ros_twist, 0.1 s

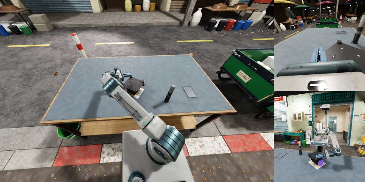R 695 142 146, 26 -95 -19, -97 -26 1, 6. Base. Camera -1 143 757, 62 -6 -78, -10 -99 0

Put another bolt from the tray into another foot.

twist: {linear: {x: 0.000, y: 0.000, z: 0.000}, angular: {x: 0.00, y: 0.00, z: 0.00}}
gripper: {position: 0.000}
cmd_vel: {linear: {x: 0.000, y: 0.000}, angular: {z: 0.00}}
